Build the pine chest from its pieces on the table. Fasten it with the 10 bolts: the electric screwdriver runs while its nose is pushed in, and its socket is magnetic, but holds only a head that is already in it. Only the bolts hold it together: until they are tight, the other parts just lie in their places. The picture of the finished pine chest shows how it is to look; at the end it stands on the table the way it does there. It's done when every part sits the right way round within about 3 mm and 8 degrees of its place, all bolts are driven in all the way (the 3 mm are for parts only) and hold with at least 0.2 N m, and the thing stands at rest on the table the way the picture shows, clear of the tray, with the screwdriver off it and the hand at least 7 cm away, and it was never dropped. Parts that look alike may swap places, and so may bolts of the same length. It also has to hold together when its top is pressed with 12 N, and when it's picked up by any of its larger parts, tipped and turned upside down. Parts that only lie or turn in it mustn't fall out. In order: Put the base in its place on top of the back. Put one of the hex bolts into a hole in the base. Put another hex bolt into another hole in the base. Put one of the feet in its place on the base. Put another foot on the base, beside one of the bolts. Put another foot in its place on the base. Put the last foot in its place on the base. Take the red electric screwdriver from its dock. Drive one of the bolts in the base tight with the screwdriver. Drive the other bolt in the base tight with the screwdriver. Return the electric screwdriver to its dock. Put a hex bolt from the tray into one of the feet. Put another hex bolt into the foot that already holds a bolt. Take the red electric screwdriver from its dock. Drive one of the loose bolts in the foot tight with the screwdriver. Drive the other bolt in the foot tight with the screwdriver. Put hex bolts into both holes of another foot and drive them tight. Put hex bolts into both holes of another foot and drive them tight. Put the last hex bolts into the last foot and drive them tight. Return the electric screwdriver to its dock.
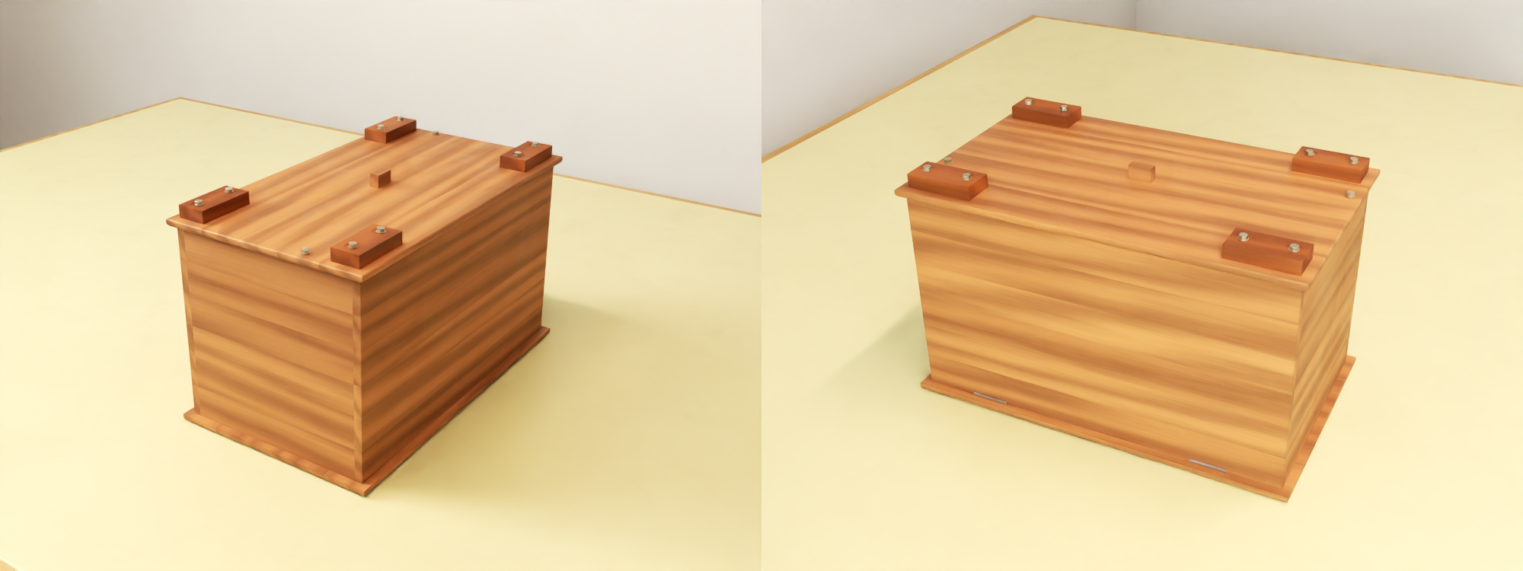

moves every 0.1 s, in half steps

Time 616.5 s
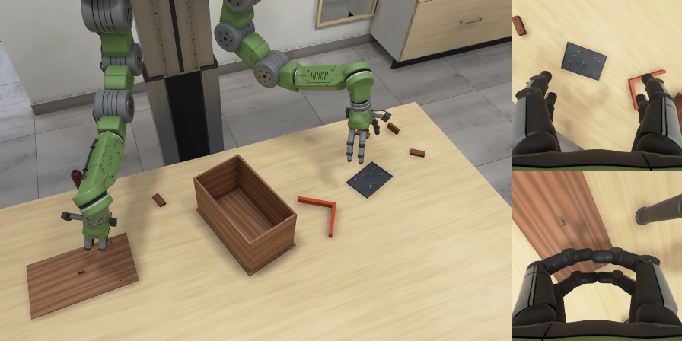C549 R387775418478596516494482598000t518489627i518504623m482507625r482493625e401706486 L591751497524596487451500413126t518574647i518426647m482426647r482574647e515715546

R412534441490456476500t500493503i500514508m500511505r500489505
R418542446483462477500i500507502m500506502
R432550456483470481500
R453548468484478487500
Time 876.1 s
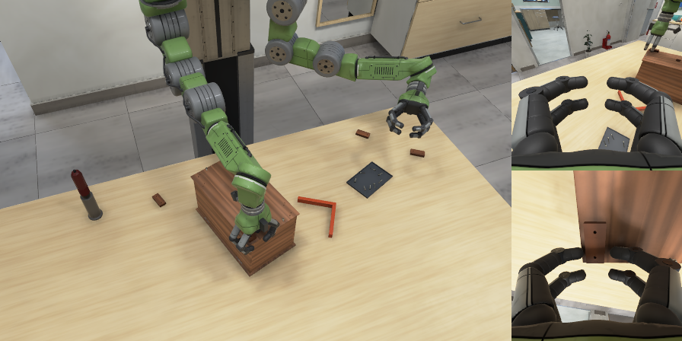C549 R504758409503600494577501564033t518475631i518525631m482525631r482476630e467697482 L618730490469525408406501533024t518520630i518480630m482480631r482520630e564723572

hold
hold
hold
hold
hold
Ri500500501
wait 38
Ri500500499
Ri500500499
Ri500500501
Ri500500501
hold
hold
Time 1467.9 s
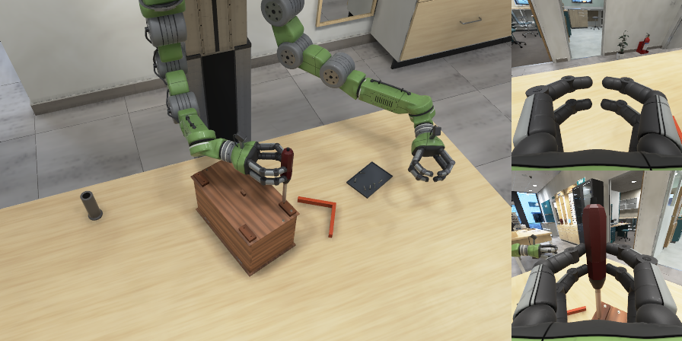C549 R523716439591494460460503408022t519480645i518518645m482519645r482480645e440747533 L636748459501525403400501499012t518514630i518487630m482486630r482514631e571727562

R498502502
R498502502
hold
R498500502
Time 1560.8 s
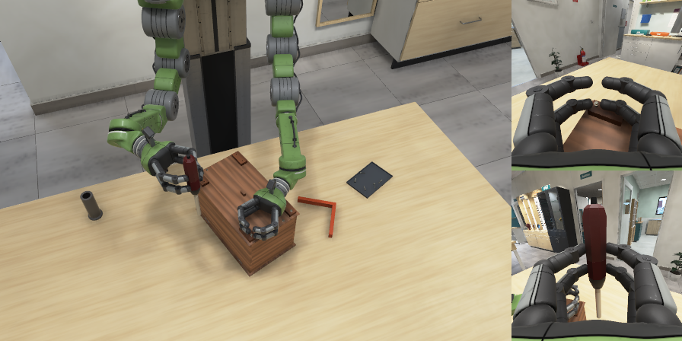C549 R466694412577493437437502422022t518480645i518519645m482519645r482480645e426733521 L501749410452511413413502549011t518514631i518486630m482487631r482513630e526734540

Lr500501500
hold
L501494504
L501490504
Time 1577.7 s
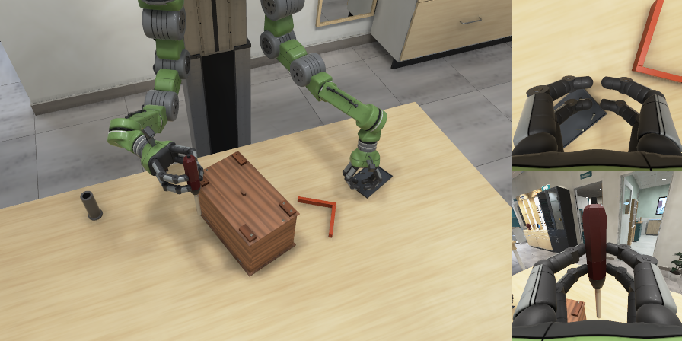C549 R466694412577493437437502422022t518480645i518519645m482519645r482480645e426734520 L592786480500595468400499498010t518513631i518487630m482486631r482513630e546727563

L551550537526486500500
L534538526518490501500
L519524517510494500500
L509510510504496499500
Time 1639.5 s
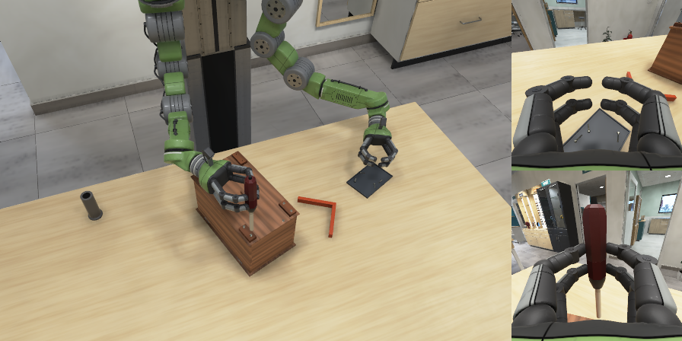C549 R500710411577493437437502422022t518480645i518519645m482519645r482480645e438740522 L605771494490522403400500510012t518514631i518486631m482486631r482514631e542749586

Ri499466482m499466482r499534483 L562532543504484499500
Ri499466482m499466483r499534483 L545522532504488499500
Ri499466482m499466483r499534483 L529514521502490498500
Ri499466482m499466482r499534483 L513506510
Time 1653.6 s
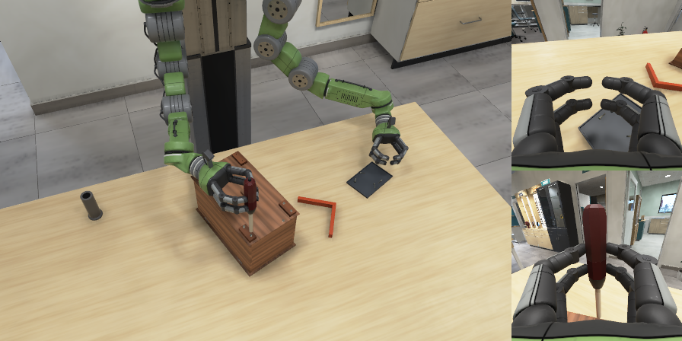C549 R500712411577493437437502422022t518480645i518519645m482519645r482480645e438740523 L619778502502525403400501498012t518514631i518486631m482486631r482514631e545750587

hold
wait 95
R498500502
R498506502
R498510502
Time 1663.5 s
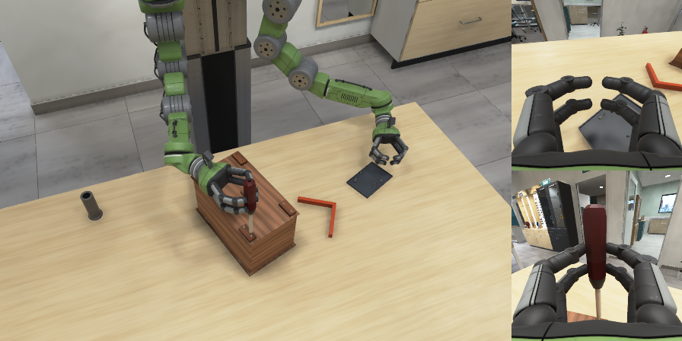C549 R500713411577493437437502422022t518480645i518519645m482519645r482480645e438741523 L619778502502525403400501498012t518514631i518486631m482486631r482514631e545750587

R498510502
R498510502
R498510502
R500506502
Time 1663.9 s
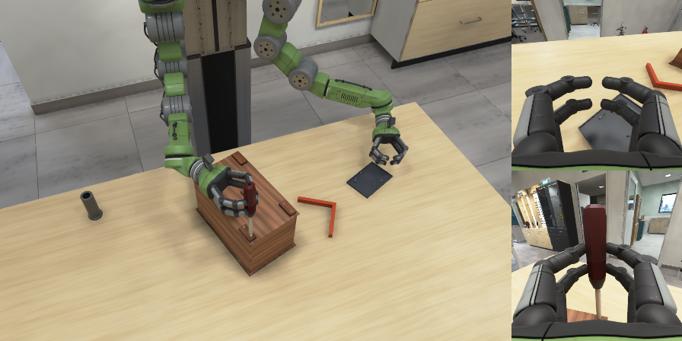C549 R500716411577493437437502422022t518480645i518519645m482519645r482480645e437742523 L619778502502525403400501498012t518514631i518486631m482486631r482514631e545750587

hold
R498498502
hold
hold
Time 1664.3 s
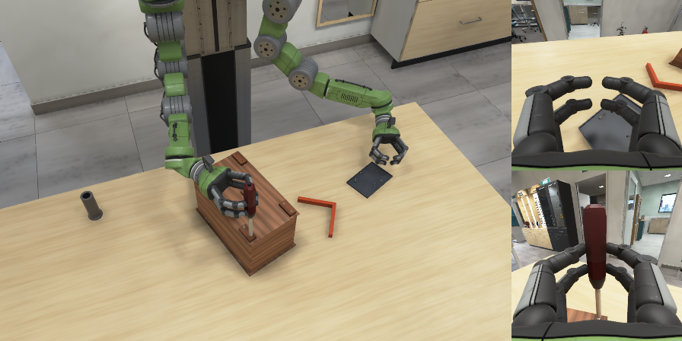C549 R500716411577493437437502422022t518480645i518519645m482519645r482480645e437742523 L619778502502525403400501498012t518514631i518486631m482486631r482514631e545750587

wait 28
R499498504
R499500504
R499502504
hold
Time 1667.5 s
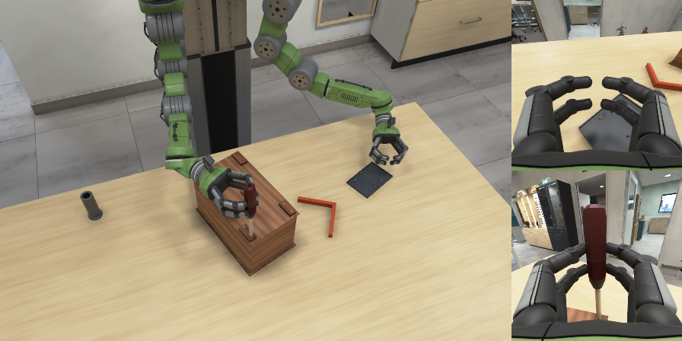C549 R500717411577493437437502422022t518480645i518519645m482519645r482480645e437742524 L619778502502525403400501498012t518514631i518486631m482486631r482514631e545750587

R498500502
hold
hold
R500500502 L498498502
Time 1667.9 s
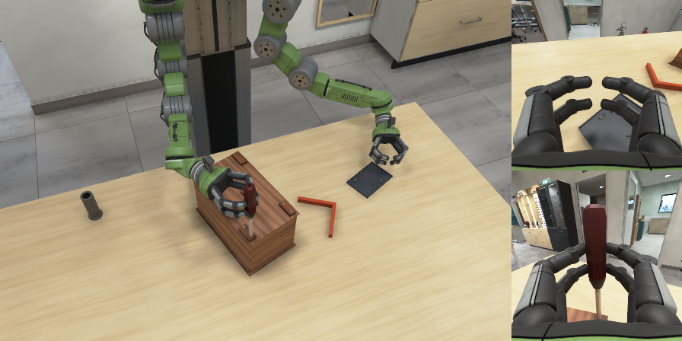C549 R500717411577493437437502422022t518480645i518519645m482519645r482480645e437742524 L619778502502525403400501498012t518514631i518486631m482486631r482514631e545750587

hold
hold
hold
hold
Re501508496
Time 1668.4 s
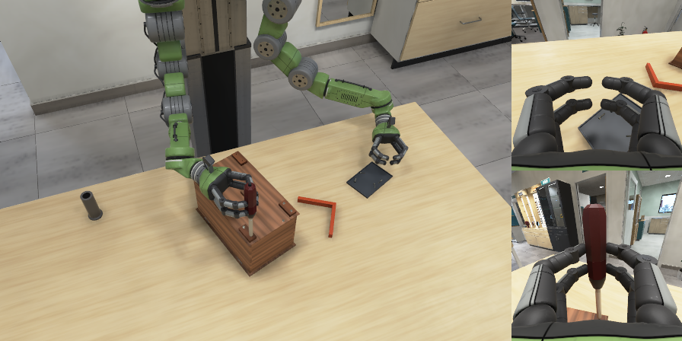C549 R500717411577493437437502422022t518480645i518518645m482519645r482480645e437742524 L619778502502525403400501498012t518514631i518486631m482486631r482514631e545750587

Le502492498
Re501504496
Rt500523490 L500496502500500500500e502490498
hold
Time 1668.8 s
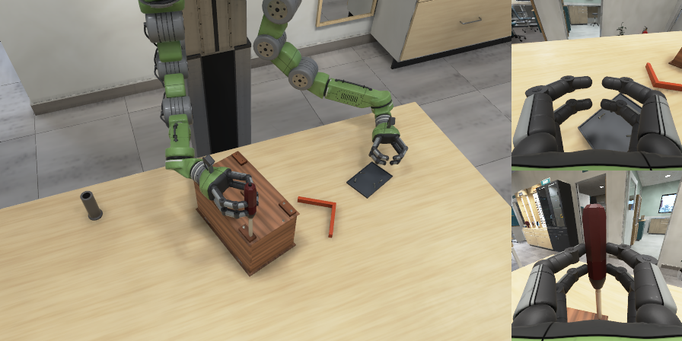C549 R500717411577493437437502422022t518480645i518518645m482519645r482481645e438743523 L619778502502525403400501498012t518514631i518486631m482486631r482514631e545750587

hold
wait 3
L498498500
hold
hold
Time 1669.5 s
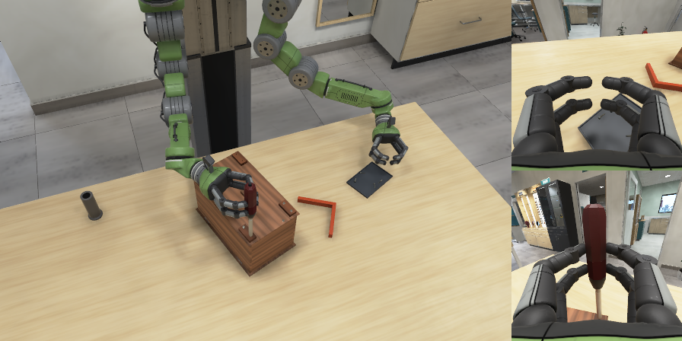C549 R500717411577493437437502422022t518480645i518518645m482519645r482481645e437743523 L619778502502525403400501498012t518514631i518486631m482486631r482514631e546749587

hold
hold
hold
hold
hold
Rr500534483
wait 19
R500498502
hold
hold
hold
R498500502
hold
hold
hold
hold
Re501508496
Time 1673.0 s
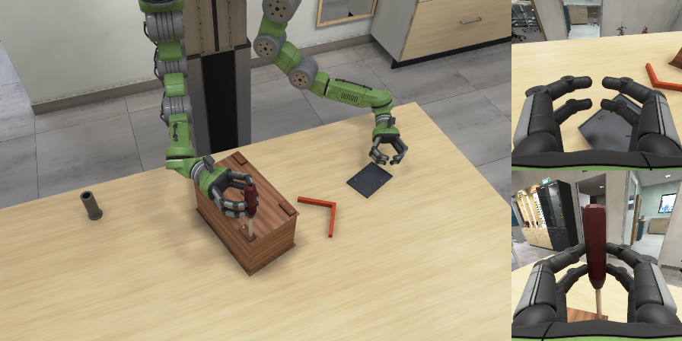C549 R500717411577493437437502422022t518480645i518518645m482519645r482481645e438743523 L619778502502525403400501498012t518514631i518486631m482486631r482514631e546749587

hold
hold
hold
hold
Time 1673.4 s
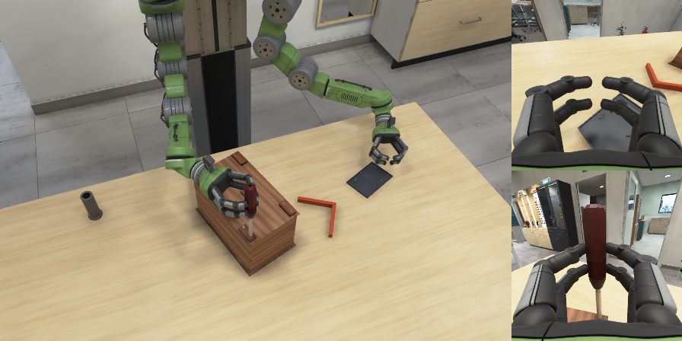C549 R500717411577493437437502422022t518480645i518518645m482519645r482481645e438744523 L619778502502525403400501498012t518514631i518486631m482486631r482514631e545750587

hold
hold
hold
hold
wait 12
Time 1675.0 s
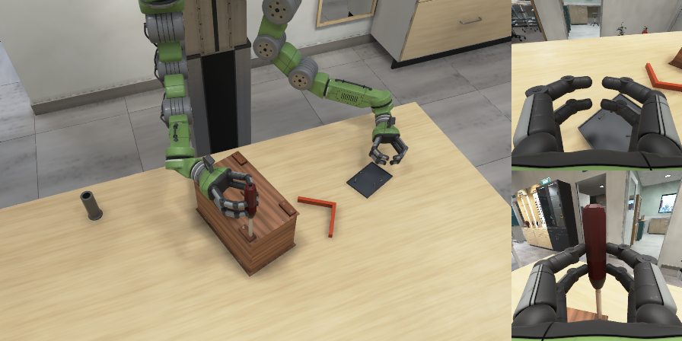C549 R500717411577493437437502422022t518480645i518518645m482519645r482481645e438744523 L619778502502525403400501498012t518514631i518486631m482486631r482514631e545750587

hold
hold
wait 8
R500498502
hold
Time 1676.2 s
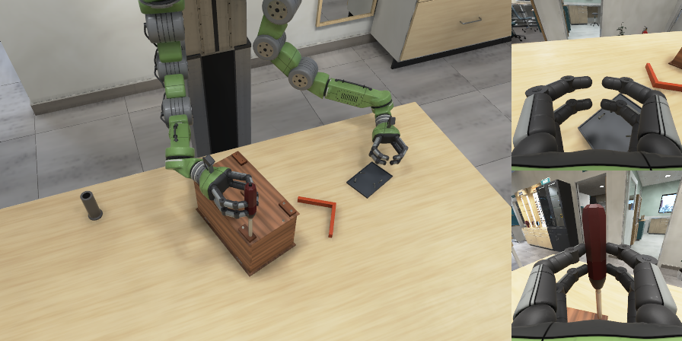C549 R500717411577493437437502422022t518480645i518518645m482519645r482481645e438744523 L619778502502525403400501498012t518514631i518486631m482486631r482514631e545750587

hold
hold
hold
hold
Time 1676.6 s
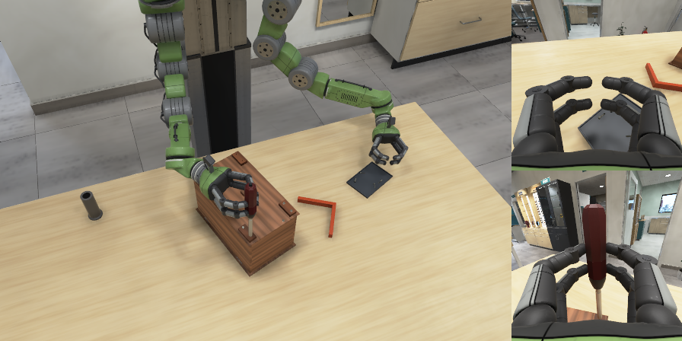C549 R500717411577493437437502422022t518480645i518518645m482519645r482481645e438744523 L619778502502525403400501498012t518514631i518486631m482486631r482514631e545750587

hold
R498500500
hold
R500500502
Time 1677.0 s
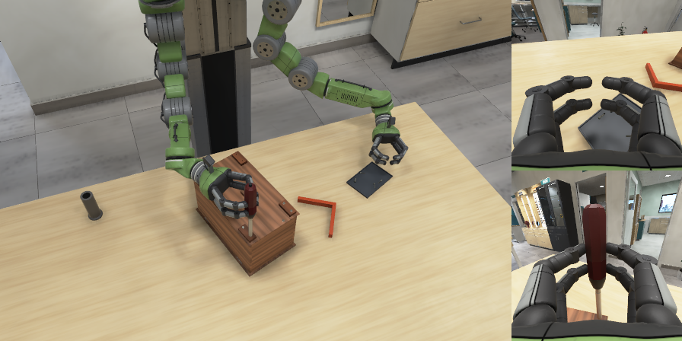C549 R500717411577493437437502422022t518480645i518518645m482519645r482481645e438744523 L619778502502525403400501498012t518514631i518486631m482486631r482514631e545750587

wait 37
R498498502
hold
hold
hold
hold
hold
R500500502
hold
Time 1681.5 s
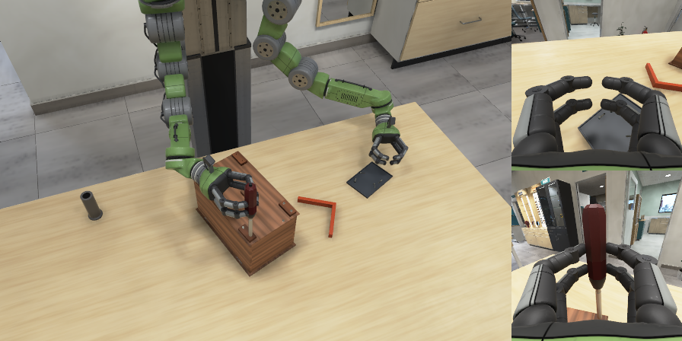C549 R500717411577493437437502422022t518480645i518518645m482519645r482481645e438744523 L619778502502525403400501498012t518514631i518486631m482486631r482514631e545750587

hold
R498500502
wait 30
R500496502
R500492502
R500488502
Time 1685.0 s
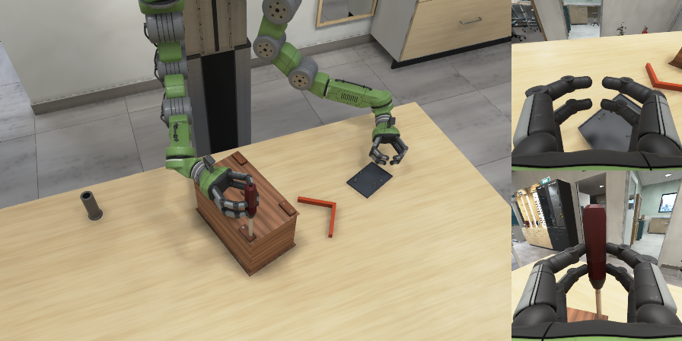C549 R500717411577494437437502422022t518480645i518518645m482519645r482480645e438743523 L619778502502525403400501498012t518514631i518486631m482486631r482514631e545750587

R498484502
R497482504
R497484504
R497486504
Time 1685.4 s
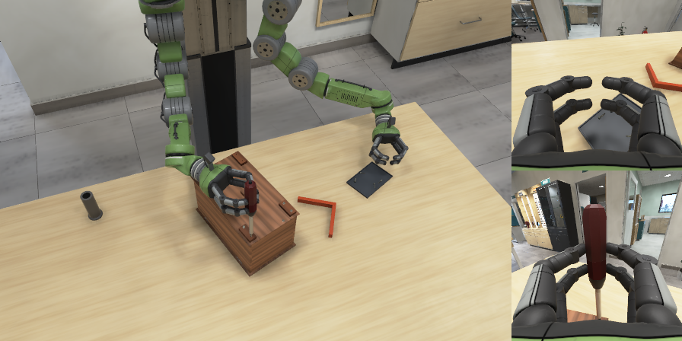C549 R500714411577493437437502422022t518480645i518518645m482519645r482480645e438743523 L619778502502525403400501498012t518514631i518486631m482486631r482514631e545750587

R498486502
R498486502
R498488502
hold
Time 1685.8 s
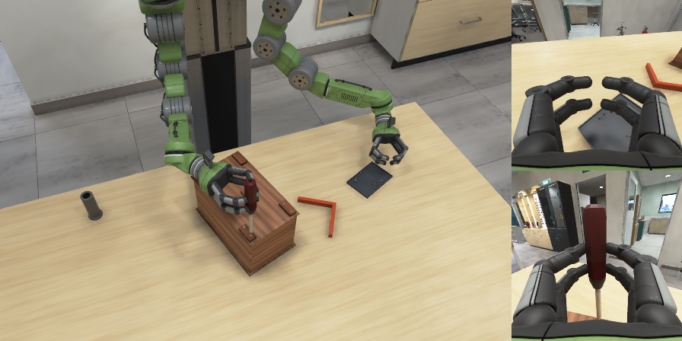C549 R500712411577493437437502422022t518480645i518518645m482519645r482480645e438742522 L619778502502525403400501498012t518514631i518486631m482486631r482514631e545750587

hold
hold
hold
Re501506494
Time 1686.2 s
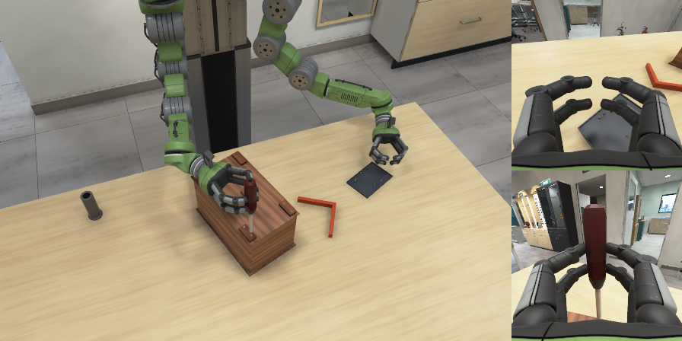C549 R500712411577493437437502422022t518480645i518518645m482519645r482480645e438742522 L619778502502525403400501498012t518514631i518486631m482486631r482514631e545750587

Le502492498
Re501504496
hold
hold
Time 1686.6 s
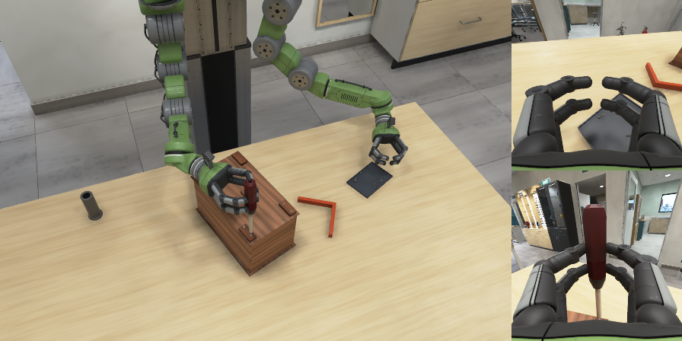C549 R500713411577493437437503422022t518480645i518518645m482519645r482480645e438743522 L619778502502525403400501498012t518514631i518486631m482486631r482514631e545750587

hold
hold
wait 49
R498500502
R497504504
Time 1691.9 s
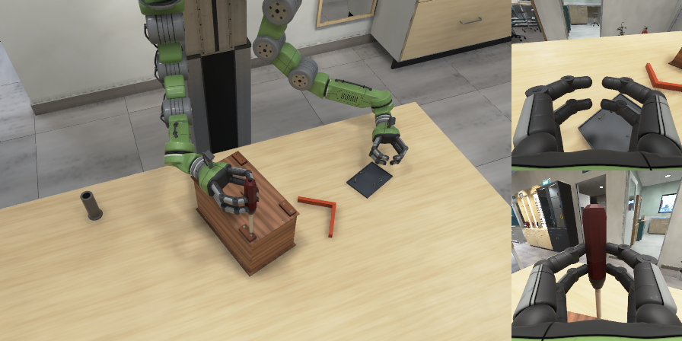C549 R500713411577493437437502422022t518480645i518518645m482519645r482480645e438743522 L619778502502525403400501498012t518514631i518486631m482486631r482514631e545750587

R497508504
R497510504
R498510502
R498510502
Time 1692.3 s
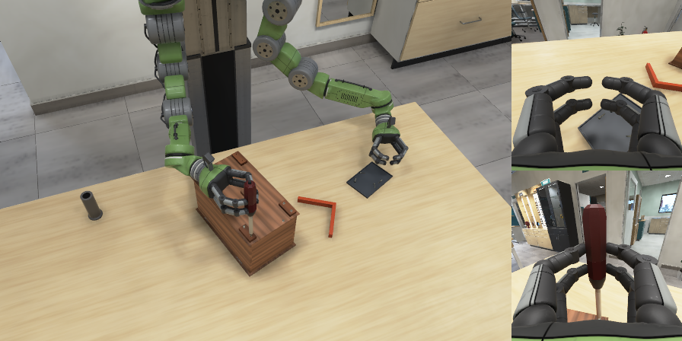C549 R500715411577493437437502422022t518480645i518518645m482519645r482480645e438744523 L619778502502525403400501498012t518514631i518486631m482486631r482514631e545750587

R498508502
hold
hold
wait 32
R498498502
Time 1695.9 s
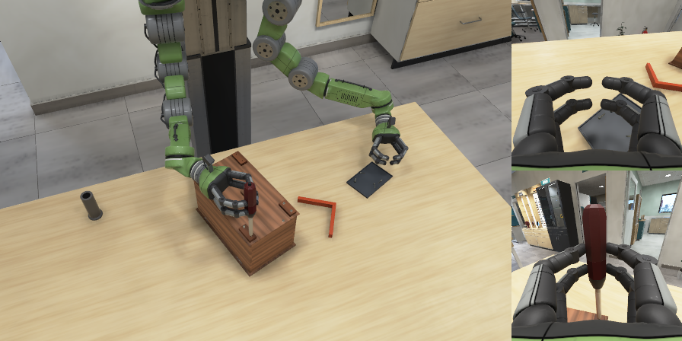C549 R500716411577493437437502422022t518480645i518518645m482519645r482480645e438744523 L619778502502525403400501498012t518514631i518486631m482486631r482514631e545750587

R498500502
R498502502
hold
hold
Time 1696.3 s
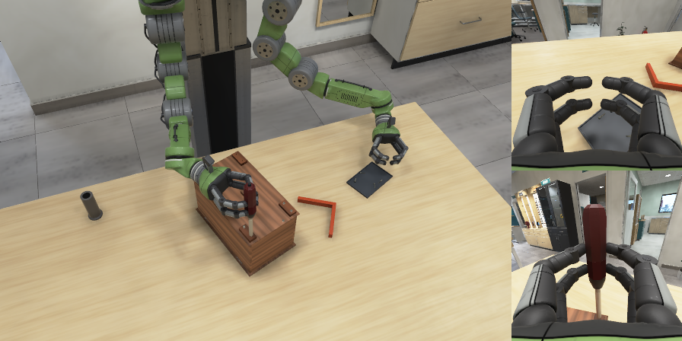C549 R500717411577493437437502422022t518480645i518518645m482519645r482480645e438745523 L619778502502525403400501498012t518514631i518486631m482486631r482514631e545750587

R500500502
hold
hold
hold
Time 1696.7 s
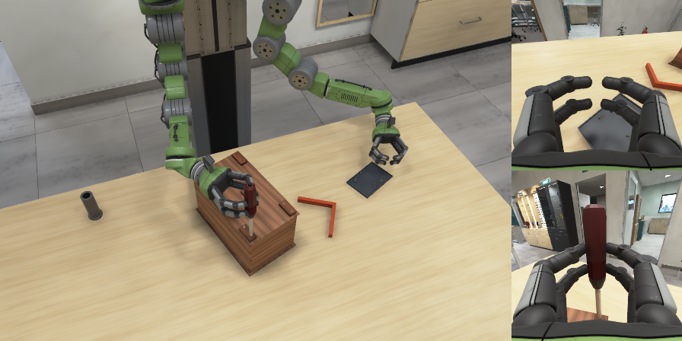C549 R500717411577493437437502422022t518480645i518518645m482519645r482480645e438745523 L619778502502525403400501498012t518514631i518486631m482486631r482514631e545750587

hold
hold
hold
hold
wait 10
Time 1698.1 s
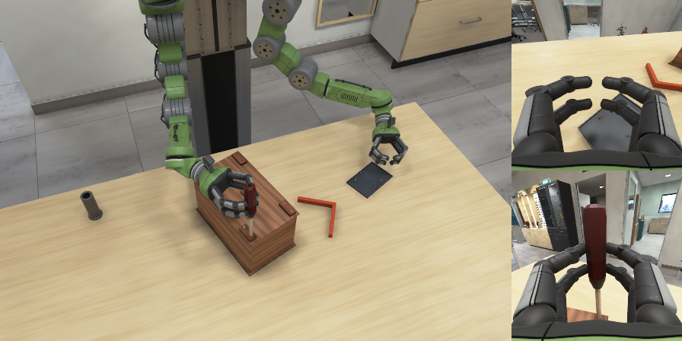C549 R500717411577493437437502422022t518480645i518518645m482519645r482480645e438745523 L619778502502525403400501498012t518514631i518486631m482486631r482514631e545750587

hold
hold
hold
hold
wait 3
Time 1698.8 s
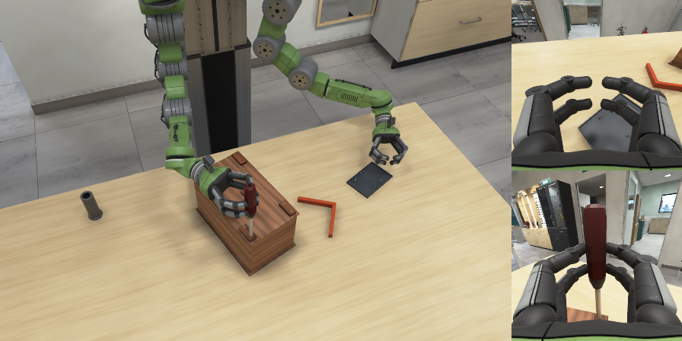C549 R500717411577493437437502422022t518480645i518519645m482519645r482480645e438745523 L619778502502525403400501498012t518514631i518486631m482486631r482514631e545750587

hold
hold
Rr500534482
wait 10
R496498501
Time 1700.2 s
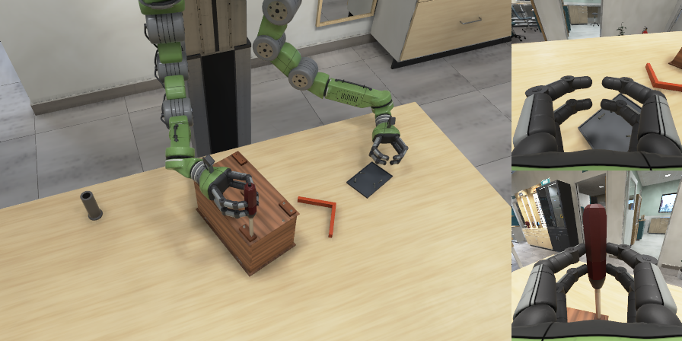C549 R500717411577493437437503422022t518480645i518519645m482519645r482480645e438745523 L619778502502525403400501498012t518514631i518486631m482486631r482514631e545750587

hold
hold
hold
hold
hold
R498500502
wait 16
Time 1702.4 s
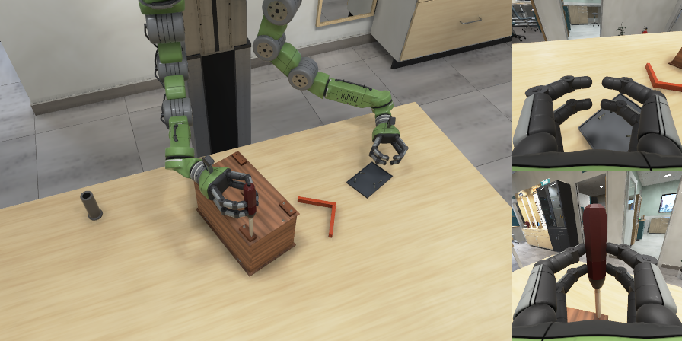C549 R500717411577493437437503422022t518480645i518519645m482519645r482480645e438745523 L619778502502525403400501498012t518514631i518486631m482486631r482514631e545750587

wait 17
R498498500
hold
hold
hold
hold
hold
hold
hold
hold
hold
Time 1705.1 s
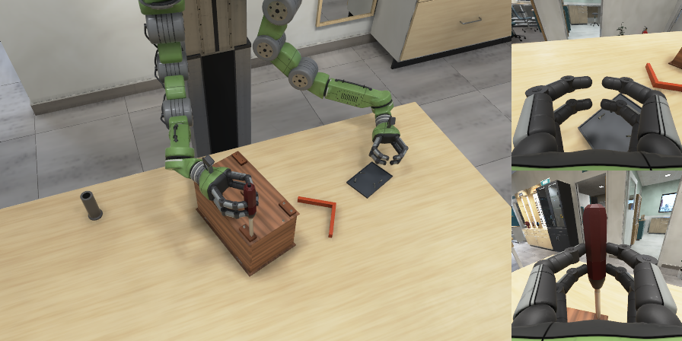C549 R500717411577493437437503422022t518480645i518519645m482519645r482480645e438745523 L619778502502525403400501498012t518514631i518486631m482486631r482514631e545750587

Re501508496
hold
hold
hold
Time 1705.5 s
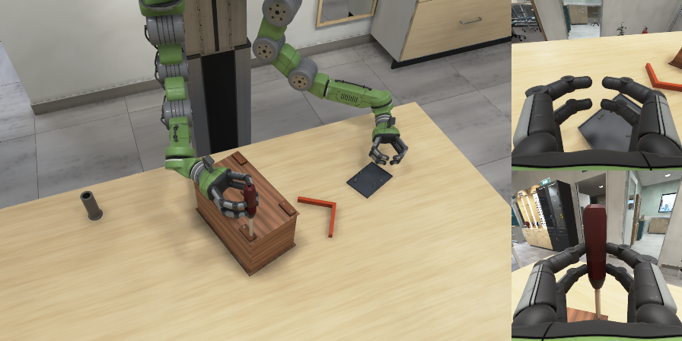C549 R500717411577493437437503422022t518480645i518519645m482519645r482480645e438746522 L619778502502525403400501498012t518514631i518486631m482486631r482514631e545751587

hold
hold
hold
hold
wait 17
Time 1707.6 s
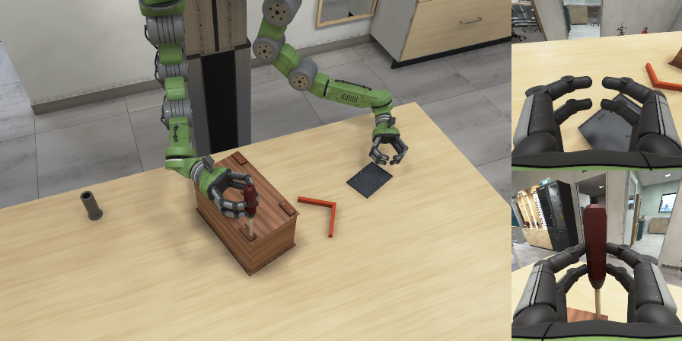C549 R500717411577493437437503422022t518480645i518519645m482519645r482480645e438746522 L619778502502525403400501498012t518514631i518486631m482486631r482514631e545751587

hold
hold
hold
hold
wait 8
